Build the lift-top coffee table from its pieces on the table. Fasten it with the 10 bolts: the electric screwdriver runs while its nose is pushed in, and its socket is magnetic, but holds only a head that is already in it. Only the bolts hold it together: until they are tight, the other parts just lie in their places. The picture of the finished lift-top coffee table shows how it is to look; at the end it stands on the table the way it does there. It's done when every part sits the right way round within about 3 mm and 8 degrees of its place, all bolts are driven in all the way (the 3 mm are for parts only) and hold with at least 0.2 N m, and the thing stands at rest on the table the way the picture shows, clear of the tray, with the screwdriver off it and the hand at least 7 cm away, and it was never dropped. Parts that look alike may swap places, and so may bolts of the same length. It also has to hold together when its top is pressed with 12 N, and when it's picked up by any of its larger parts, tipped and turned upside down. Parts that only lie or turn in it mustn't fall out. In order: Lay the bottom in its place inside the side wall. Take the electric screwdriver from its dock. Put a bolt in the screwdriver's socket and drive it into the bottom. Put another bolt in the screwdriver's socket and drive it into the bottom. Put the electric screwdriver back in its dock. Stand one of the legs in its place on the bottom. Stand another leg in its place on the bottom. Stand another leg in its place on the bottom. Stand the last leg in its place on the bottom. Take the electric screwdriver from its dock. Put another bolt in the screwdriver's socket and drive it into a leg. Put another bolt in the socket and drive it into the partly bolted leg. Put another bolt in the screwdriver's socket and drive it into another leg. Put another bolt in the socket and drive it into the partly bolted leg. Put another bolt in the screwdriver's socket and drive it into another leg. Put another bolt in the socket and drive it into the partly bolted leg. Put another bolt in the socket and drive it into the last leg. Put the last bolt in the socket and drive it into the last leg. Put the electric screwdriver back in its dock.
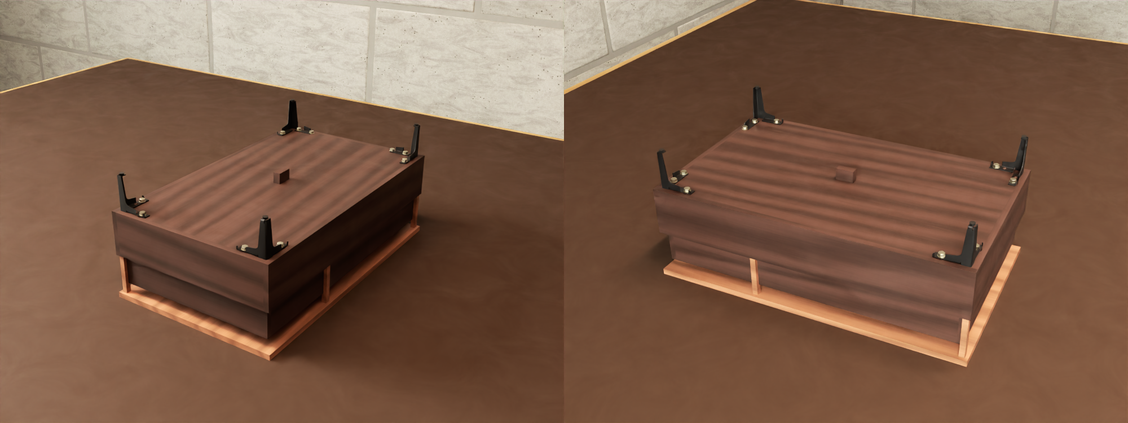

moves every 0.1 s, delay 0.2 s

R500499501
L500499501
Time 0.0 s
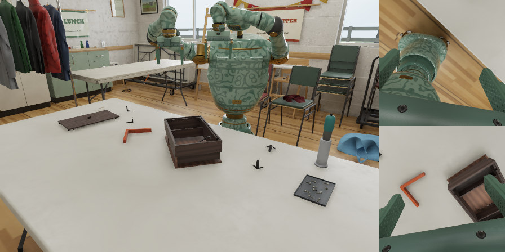C521 R478542574499600501598501481110e453511638 L539536582500600500402500520110e609499588

hold
hold
R501500500
hold
L501500500
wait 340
R500498501 L500498501
R500492502e501490504 L500492502
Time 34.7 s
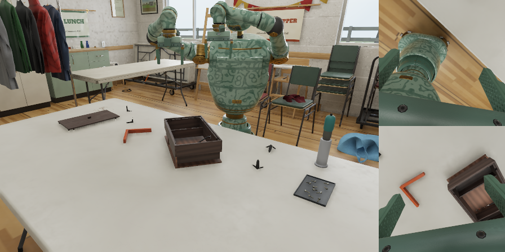C521 R478542574499600501598501481110e453511638 L539536581500600500402500520110e609499587

R501483502499500500500e503478506 L500484503499500500500e500485506
R501475503e505470507 L501477503e500478509
R501473503e506467506 L501473502e499475510
R500472500e506466505 L500472500e499473510
R500473499e506467503 L500473499e498474509
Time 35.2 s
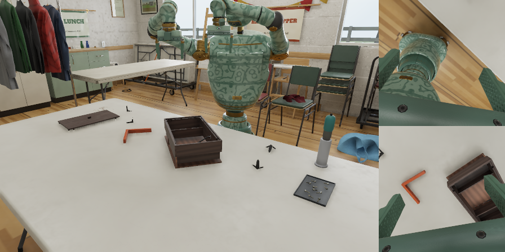C521 R478535575499600500598501481110e454503640 L539530582500600499402500520110e609493590

R500477500e504471502 L500477500e498477507
R500484500e502478501 L500483500e499482504
R500492499500500500500 L500492499501500500500
R500499498 L500499498
hold
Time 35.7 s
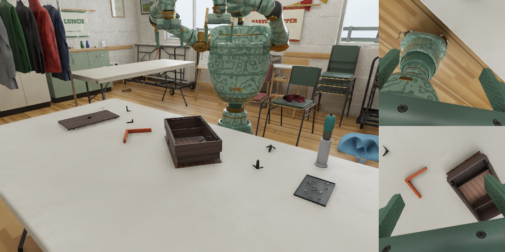C521 R478523574499600501598501481110e457487642 L539517582500600499402500520110e608481595

hold
R500497502500500500500
R500498502
hold
Le499504498
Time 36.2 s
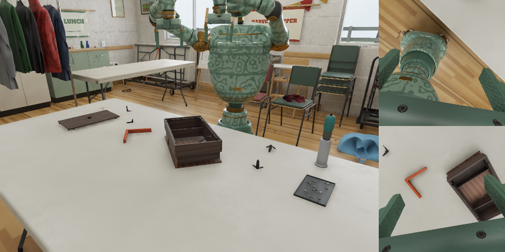C521 R478522574499600501598501481110e458486641 L539517582500600500402500520110e608481595

B502499498
B504498494
B506496490
B509494487
B512493483
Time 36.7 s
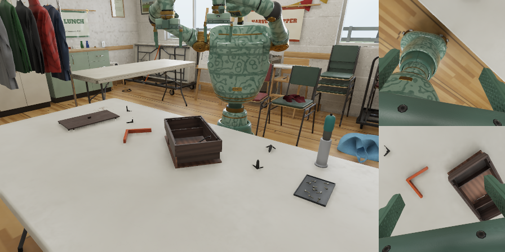C521 R477522574499600501598501481110e457487642 L538516581500600500402500521110e606482593

B514492479
B516490476
B518489473
B520488470
B521487468
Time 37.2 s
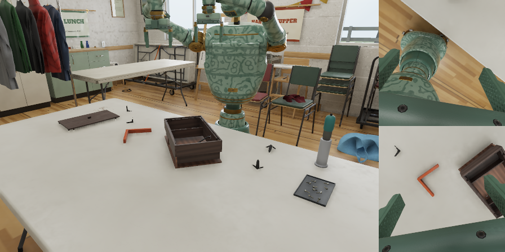C521 R463522576499600501596501473110e449487645 L524516578500600500404500529110e595482586

B523486466
B524485464
B525484463
B525484462
B525484462
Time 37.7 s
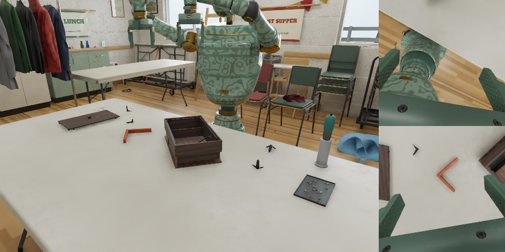C521 R440522582500600501592501461110e437487651 L502517576500600500409500541110e574482575

B526484462
B526484462
B525484462
B524485463
B524486465
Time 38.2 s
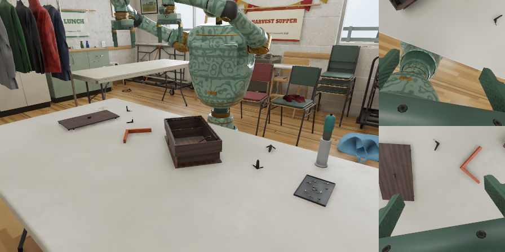C521 R416522592500600501585501448110e423487661 L476517577500600500416500554110e548482565

B523486467
B521487469
B519488471
B517489474
B515491478
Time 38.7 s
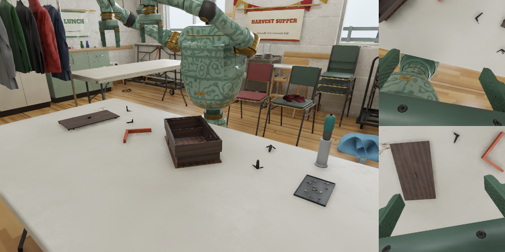C521 R397523603500600501578501437110e412487671 L454517581500600500423500564110e523482560

B513492481
B511494484
B508495488
B506496491
hold
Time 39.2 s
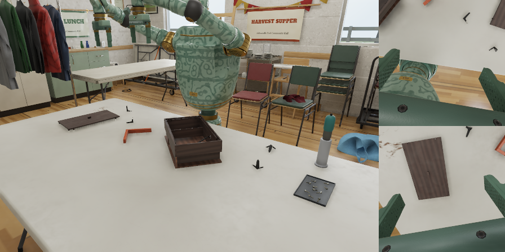C521 R386523610500600501573501432110e406487678 L442517584500600500428500569110e507482559

L501499500
hold
hold
hold
hold
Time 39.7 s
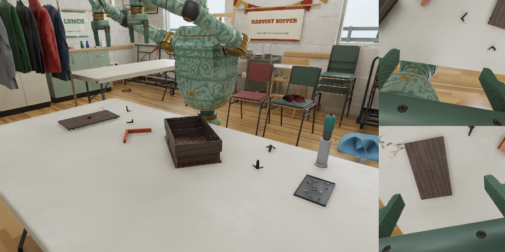C521 R385522612500600501572501431110e404487680 L440516585500600500429500570110e504482559

hold
hold
hold
hold
hold
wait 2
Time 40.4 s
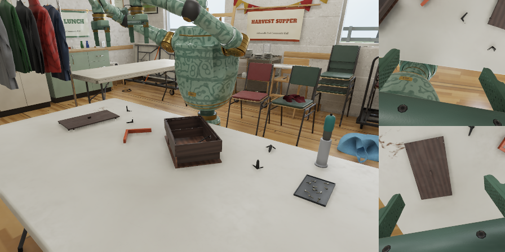C521 R384522612500600501572501431110e404487680 L440516585500600500429500570110e504482559

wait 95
L501500499
L502501493
L504503481501500501500
L507507466502501501500
L511513451503501501500e515519462
L516520441503500501500
L523527434503499501500e529532451
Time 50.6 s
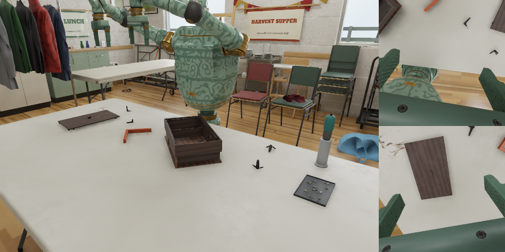C521 R384522612500600501572501431110e404487680 L441519574499600502430498571110e507484552

L530532429501499501500
L537538428500499501500e542540455
L543542433499498500500
L547543439498497499500e548539469
L548540448497497498500
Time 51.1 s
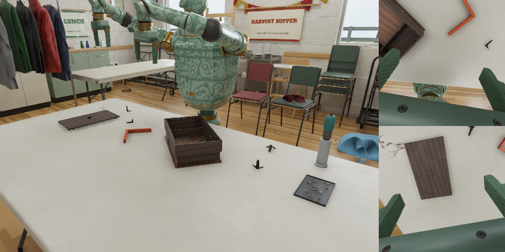C521 R384522612500600501572501431110e404486680 L456536536496600506429493570110e524502525

L545535458497498498500e543529484
L539528468497498497500
L530519479498498497500
L517510489
L506504496499500499500
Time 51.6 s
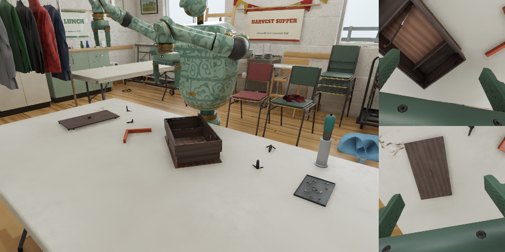C521 R385522612500600501572501431110e404486680 L479556512499600501425499566110e548519513

hold
hold
hold
hold
hold
hold
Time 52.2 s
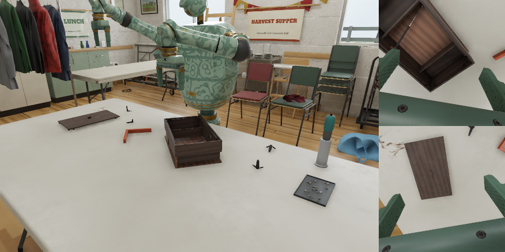C521 R384522612500600501572501431110e404486680 L481558510500600500425500566110e552521512

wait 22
R502502499500497500500
R505508496501491500500
R508515493503484500500e494511492
R512520490503477500500
R515526489503471499500e491522489
R518530489503466499500
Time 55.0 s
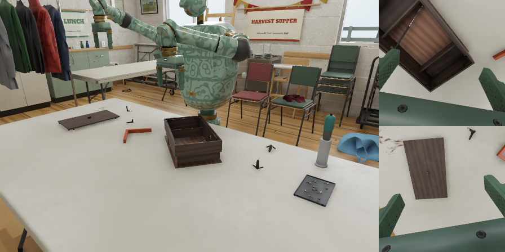C521 R386525611500600503578502438110e403489678 L482558510500600500425500566110e552521512

R518532489502463498500e490530488
R520531490500462498500e490534489
R520531492499462498500e492536492 L501499501
R519529494499463498500e494535494
R517525495498467498500e496533496
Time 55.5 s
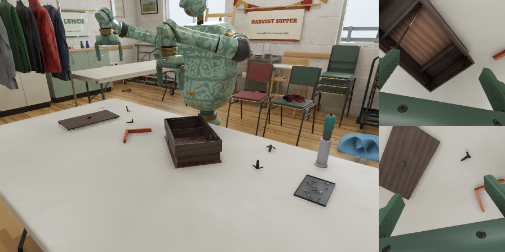C521 R395540604499600507600502495110e398503672 L481558510500600500425500566110e552521512

R515520498497471498500
R513519500497476498500e499527500
R509514499498481499500
R506509500498487500500
R504504501499493500500e501510501
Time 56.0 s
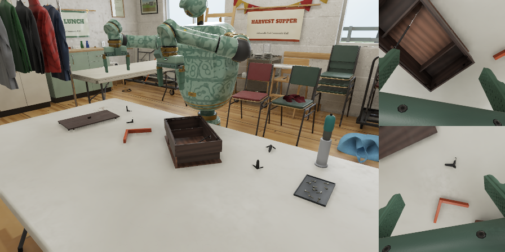C521 R405555602499600502581500558110e396520670 L482557510500600500425500566110e552521512

hold
R500500500500500500500
hold
hold
hold
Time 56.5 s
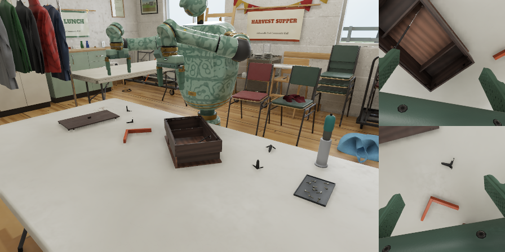C521 R406558601498600500573501568110e396525670 L482557510500600500425500566110e552521512

hold
hold
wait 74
R500500501500501500460
R497504501500504500460
R491509501500508500460
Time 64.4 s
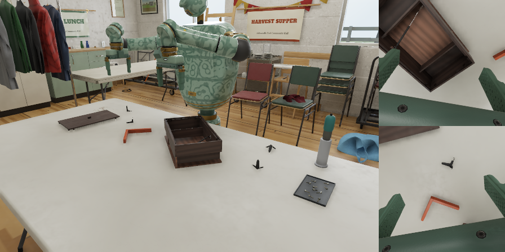C521 R406558601498600500573501568110e396524670 L482557510500600500425500566110e552521512

R481518502500516500460
R472527503500523500461
R468531504499526500500
R467533503499528501500
R467534503500529501500
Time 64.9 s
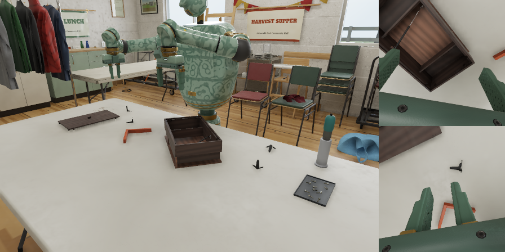C521 R398566602499600501587500549025e397528673 L482557510500600500425500566110e552521512

R466534504500529500500
R465534504499529501500
R466534505499529501500
R468534504499529501500
R468534502500529501500
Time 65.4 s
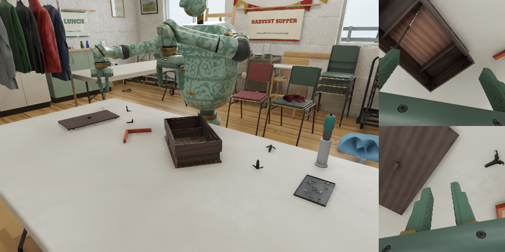C521 R379585604500600501600500497025e398536675 L482557510500600500425500566110e552521512

R466536502500529501500
R465537502499529501500
R468536503499526501500
R472534504500522501500
R480528503500515501500
